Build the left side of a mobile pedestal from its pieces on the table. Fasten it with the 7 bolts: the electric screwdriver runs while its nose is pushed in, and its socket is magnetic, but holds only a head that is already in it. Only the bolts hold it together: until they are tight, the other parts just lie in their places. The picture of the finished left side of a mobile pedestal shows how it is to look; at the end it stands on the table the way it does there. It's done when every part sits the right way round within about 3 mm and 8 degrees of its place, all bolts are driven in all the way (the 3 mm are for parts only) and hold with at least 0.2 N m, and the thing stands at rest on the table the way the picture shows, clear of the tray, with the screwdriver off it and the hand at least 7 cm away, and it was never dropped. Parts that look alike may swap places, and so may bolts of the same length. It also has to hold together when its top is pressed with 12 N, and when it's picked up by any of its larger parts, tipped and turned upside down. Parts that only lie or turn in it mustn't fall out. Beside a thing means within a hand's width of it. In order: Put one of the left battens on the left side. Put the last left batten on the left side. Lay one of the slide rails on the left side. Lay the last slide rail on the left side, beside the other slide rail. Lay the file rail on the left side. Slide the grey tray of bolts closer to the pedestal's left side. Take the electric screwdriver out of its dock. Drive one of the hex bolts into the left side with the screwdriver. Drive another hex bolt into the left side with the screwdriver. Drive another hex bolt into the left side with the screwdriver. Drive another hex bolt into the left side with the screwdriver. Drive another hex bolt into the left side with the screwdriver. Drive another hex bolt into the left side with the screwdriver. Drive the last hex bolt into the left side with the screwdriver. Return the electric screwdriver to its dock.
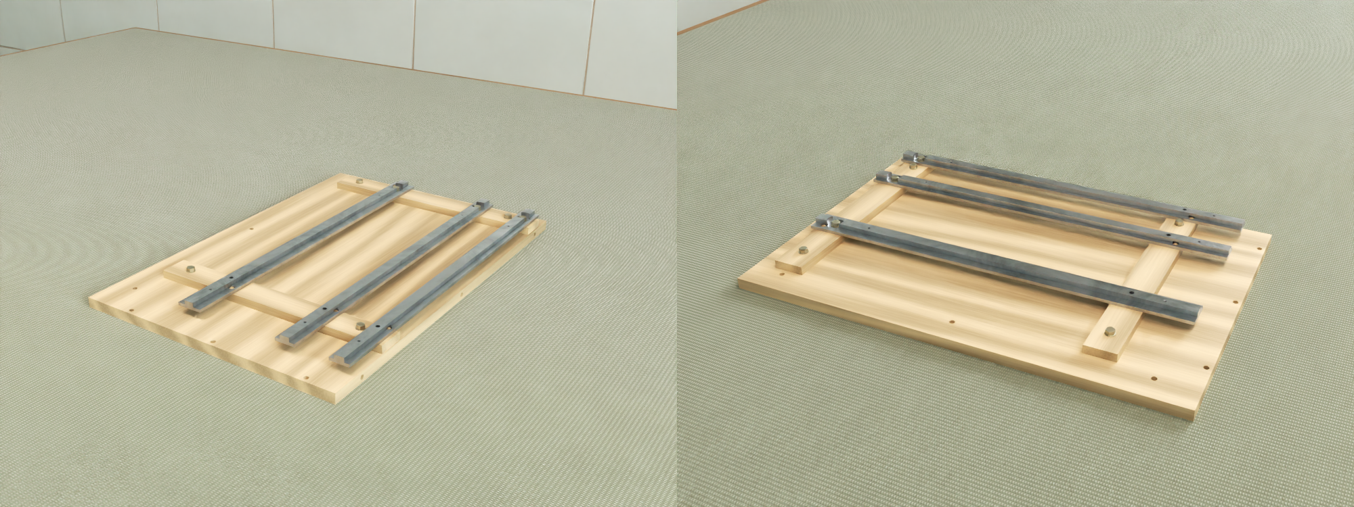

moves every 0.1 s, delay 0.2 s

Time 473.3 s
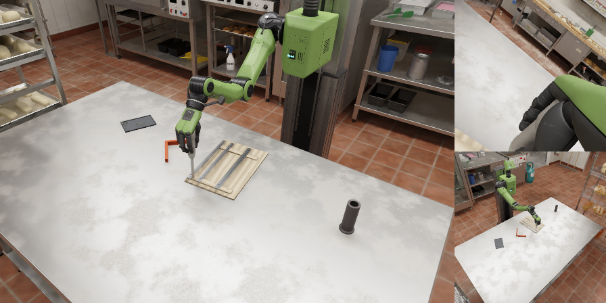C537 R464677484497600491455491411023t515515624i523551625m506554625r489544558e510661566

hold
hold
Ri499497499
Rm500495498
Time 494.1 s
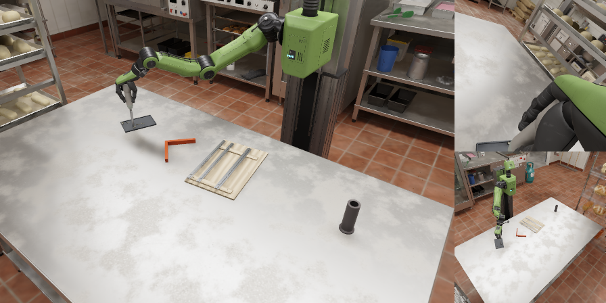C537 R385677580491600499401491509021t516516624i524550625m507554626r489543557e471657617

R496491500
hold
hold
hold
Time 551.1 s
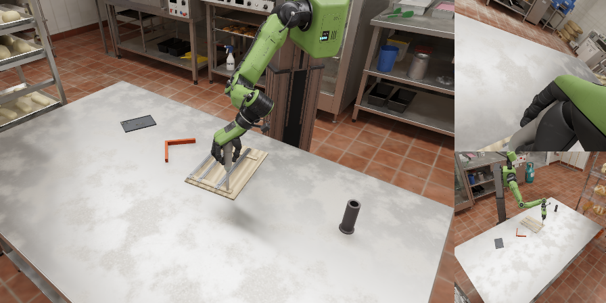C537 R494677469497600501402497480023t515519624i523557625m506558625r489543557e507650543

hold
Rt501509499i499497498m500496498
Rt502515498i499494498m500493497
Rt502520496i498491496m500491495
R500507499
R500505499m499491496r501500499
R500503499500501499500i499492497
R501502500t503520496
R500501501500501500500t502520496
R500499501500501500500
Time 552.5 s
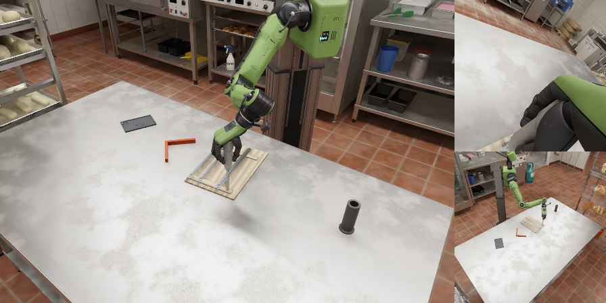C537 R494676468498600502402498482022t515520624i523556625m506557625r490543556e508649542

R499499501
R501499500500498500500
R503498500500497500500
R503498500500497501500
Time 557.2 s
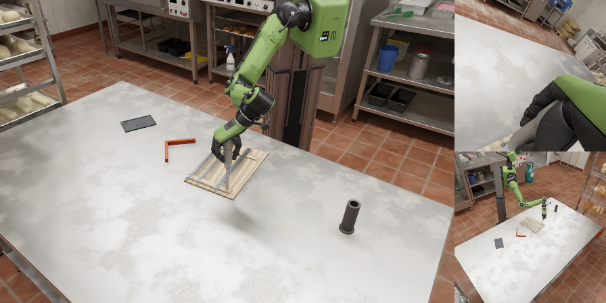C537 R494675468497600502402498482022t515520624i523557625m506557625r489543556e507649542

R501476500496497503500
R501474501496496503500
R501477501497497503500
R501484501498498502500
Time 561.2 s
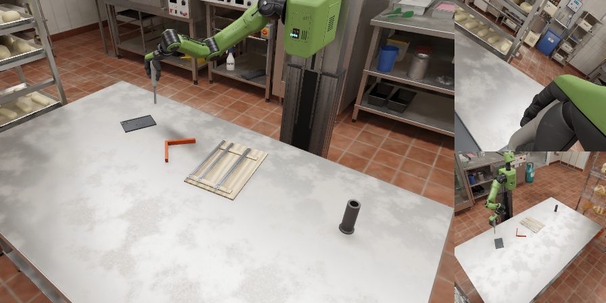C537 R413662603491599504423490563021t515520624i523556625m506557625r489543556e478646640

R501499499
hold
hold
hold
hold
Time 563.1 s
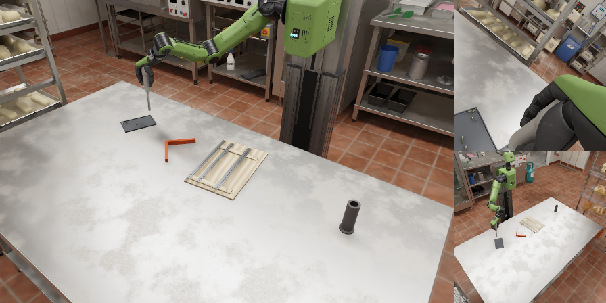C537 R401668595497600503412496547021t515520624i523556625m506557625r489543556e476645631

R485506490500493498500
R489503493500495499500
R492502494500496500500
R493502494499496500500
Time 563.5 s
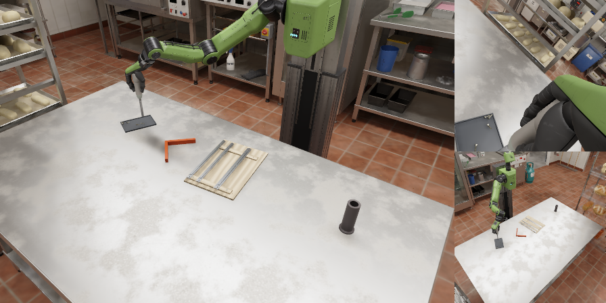C537 R394672591500600503407499537021t515520624i523556625m506557625r489543556e475643625

hold
Rt499520495
hold
hold
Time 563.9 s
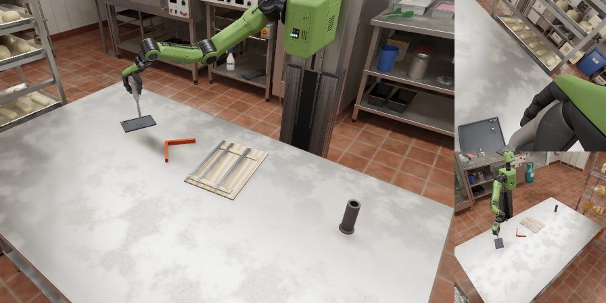C537 R392673589500600502406500534021t515520624i523556625m506557625r489543556e474642623

R500499500500500500500
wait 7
Rt500519496
hold
hold
hold
hold
hold
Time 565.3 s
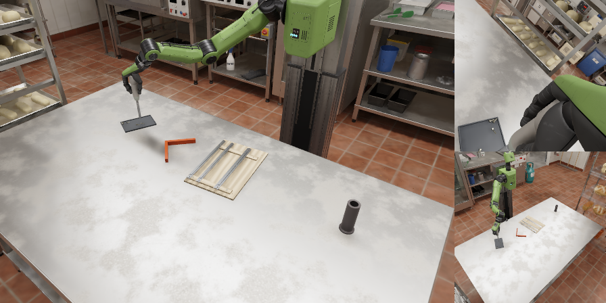C537 R392673589500600502406500534021t515520624i523556625m506557625r489543556e474642623

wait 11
R498498500
R493498500500498500500
R487498501500497500500
R482499502500496500500
R478498502500495501500
R477499502500495501500
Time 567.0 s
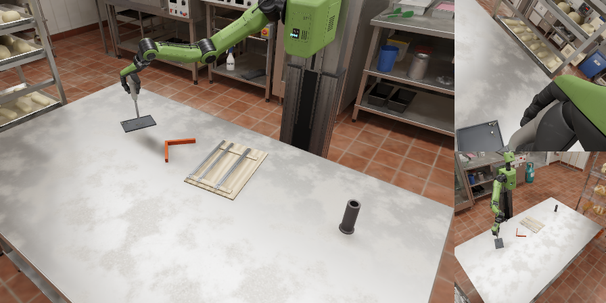C537 R388673590500600502405500531021t515520624i523556625m506557625r489543556e472639621

R480498503500495501500
R486498502500496501500t501520495
R491498502
R493498502500498501500
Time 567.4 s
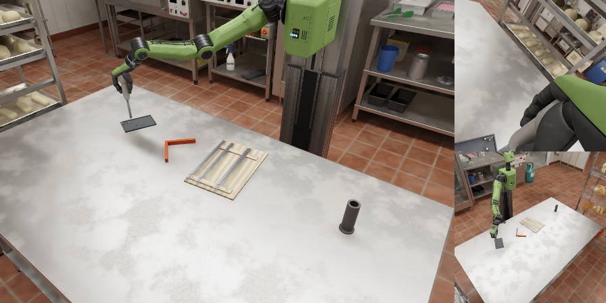C537 R379673591500600503403499524021t515520624i523556625m506557625r489543556e469633618

R493498501
R494499501499498501500
R496499501
hold
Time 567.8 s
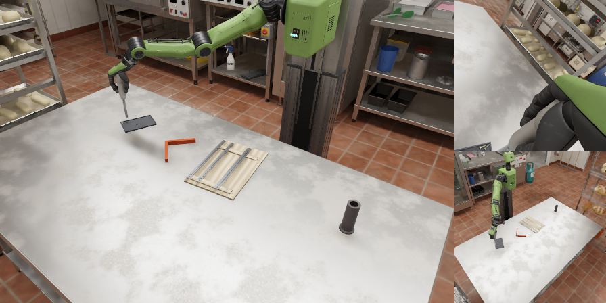C537 R376673591499600502402498521021t515521624i523557625m506557625r489543556e468630616

R500498500500500500500
R501499500
hold
hold
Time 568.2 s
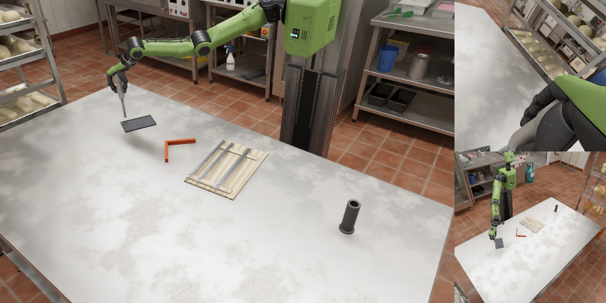C537 R375673591498600502402498521021t515521624i523557625m506557625r489543556e468630616

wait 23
R500501499500499500500
R500508496500497500500
R501514493500496500500
R501512494
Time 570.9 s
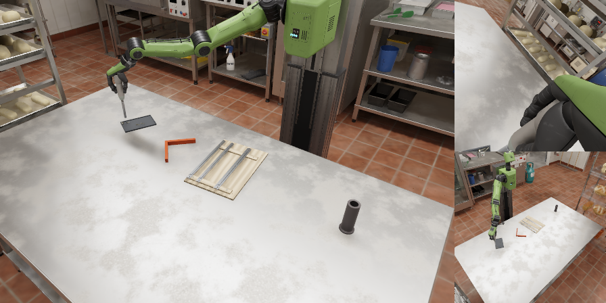C537 R375675591498600502402498519021t515521624i523557625m506557625r489543556e468630616

R501507497
R502502498
R504500497
R505499496
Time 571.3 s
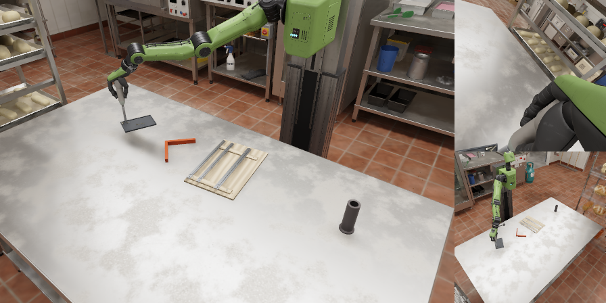C537 R375679589498600502401498517021t515521624i523557625m506557625r489543556e469631615

R505498495
R506498496
R506498496
R506499497
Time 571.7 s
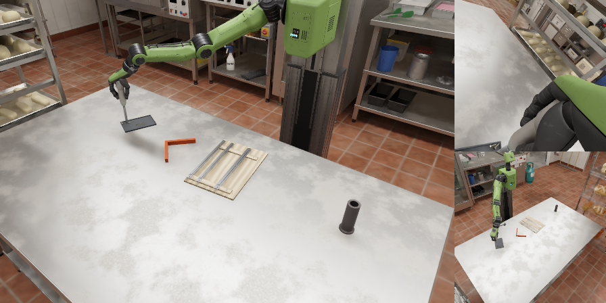C537 R377679588498600502401498517021t515521624i523557625m506557625r489543556e470633615

R505499498500501500500
R505499499
R505498499500501500500
R505498499500501500500
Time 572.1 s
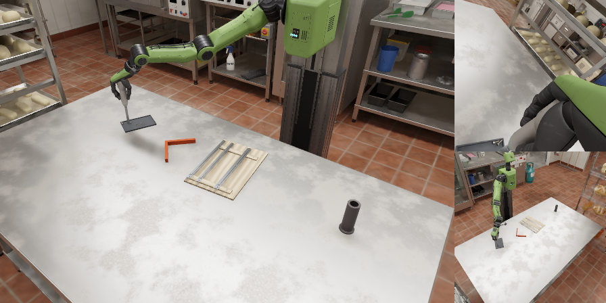C537 R379679587498600502402498518021t515521624i523557625m506557625r489543556e471635616

R505498500500502500500
R506498500
R506498501500502499500
R505498501500502500500
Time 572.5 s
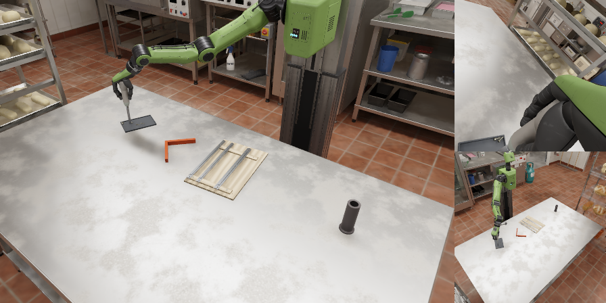C537 R382679587498600502402498520021t515521624i523557625m506557625r489543556e472637617

R505498501500502500500
R505498502500502500500
R505498503500503500500
R505499504500503500500
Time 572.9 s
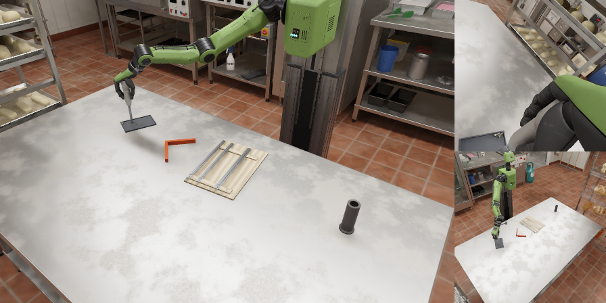C537 R384678587498600502403498523021t515521624i523557625m506557625r489543556e473639619

R505499504500503500500
R504499504
R504499504500502500500
R504499504500503500500
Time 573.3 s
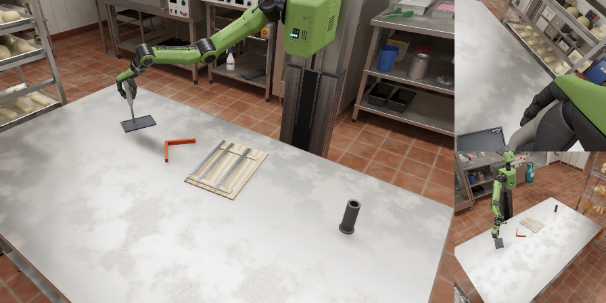C537 R385679589498600502404498527021t515521624i524557625m506557625r489543556e473640621

R503499504500503499500
R502499504500503499500
R502498504500503500500
R502498505
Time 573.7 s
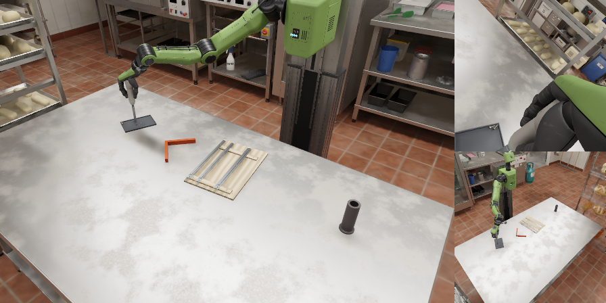C537 R386679591499600502405499530021t515521624i524557625m506557625r489543556e473641622

R502498505500502500500
R501499505500503500500
R501499505500503500500
R500499506500503500500
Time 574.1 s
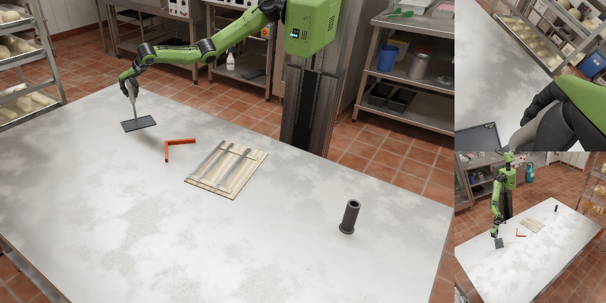C537 R387679593499600502406498534021t515521624i524557625m506557625r489543556e474641623

R500498505
R501495503500502500500
R500492501
R496488504500501500500
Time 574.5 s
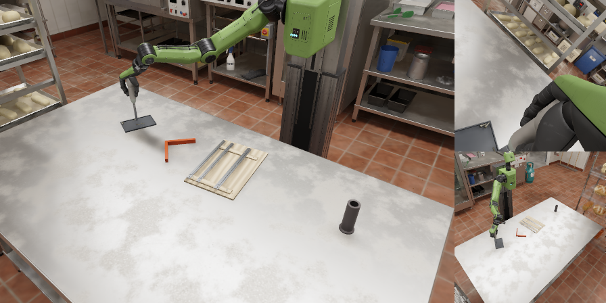C537 R387678595499600502407498537021t515521624i524557625m506557625r489543556e473641624

R491486507500502500500
R489487510
R490490509500501500500
R494494506
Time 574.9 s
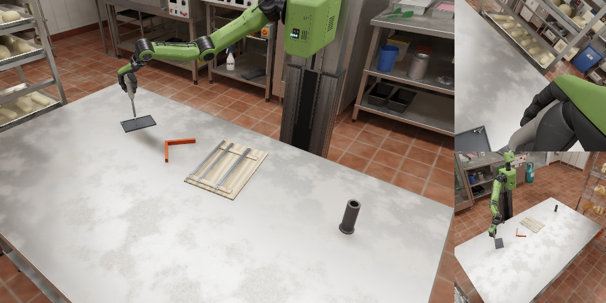C537 R384674597499600502408498539021t515521624i524557625m506557625r489543556e471637624

hold
hold
hold
hold
hold
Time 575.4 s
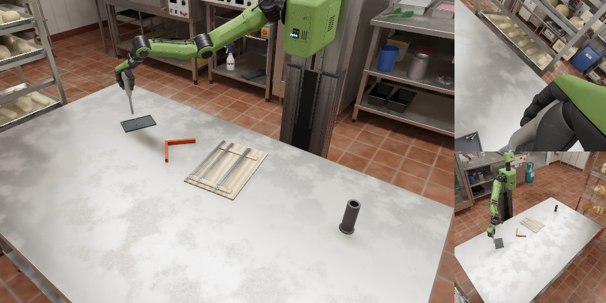C537 R382673599499600502408498540021t515521624i524557625m506557625r489543556e470636624

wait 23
R504502497
R509508493500499500500
R510512492
R507510494500499500500
R503507496500499500500
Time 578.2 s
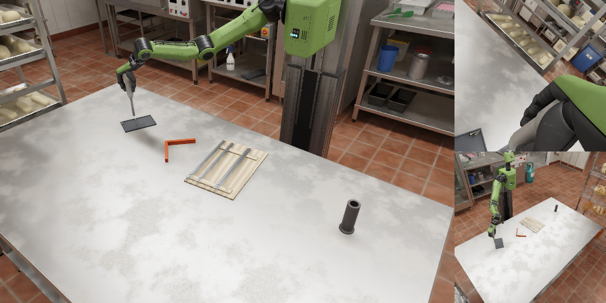C537 R385676597499600502408498539021t515521624i523557625m506557625r489543556e472638624

R501504498
R500501498500499500500
R499500496500498500500
R499500493500497500500
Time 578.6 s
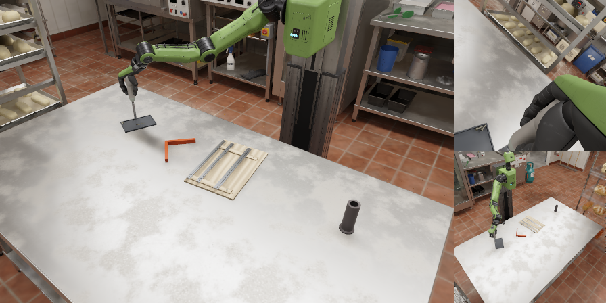C537 R385678596499600502407498537021t515521624i523557625m506557625r489543556e473640624

R499500492500496500500
R499500490500495500500
R499500489500495500500
R499500488500495500500
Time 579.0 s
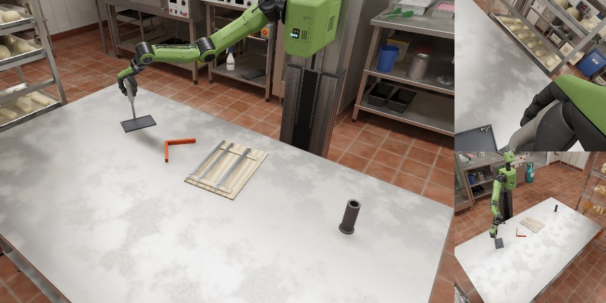C537 R385678593499600502405498532021t515521624i523557625m506557625r489543556e473639622

R499500488500495500500
R499500488500494500500
R498501488500494500500
R498501488500495500500
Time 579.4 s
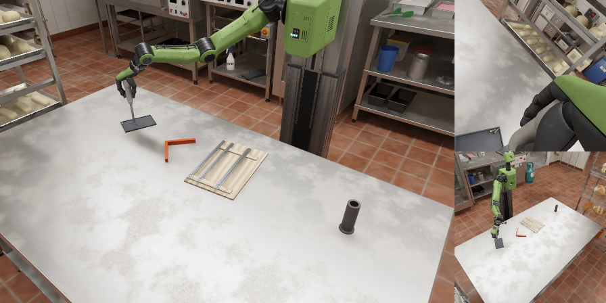C537 R384678588499600502403498525021t515521624i523557625m506557625r489543556e473639620

R498501487499495500500
R499501486499495501500
R499501487500494500500
R499500487500494500500
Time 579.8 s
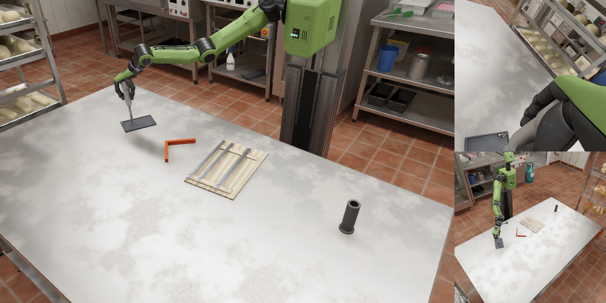C537 R384678583498600502401498517021t515521624i523556625m506557625r489543556e473638616

R498500486500495500500
R498500486499495500500
R498500487500495500500
R498500487500494500500
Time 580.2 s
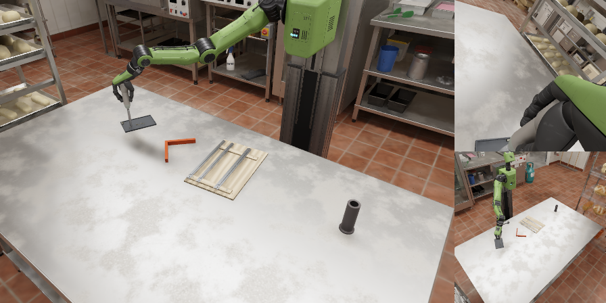C537 R383678578499600502400498509021t515521624i523556625m506557625r489543556e472637613

R498500488500495500500
R498500490499496500500
R498500492499497501500
R498500495
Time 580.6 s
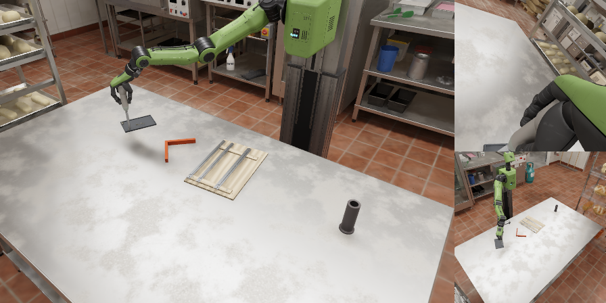C537 R382678574499600502400499502021t515521624i523556625m506557625r489543556e472635609

R498500497500499500500
R498498498
R499496499
R499493500
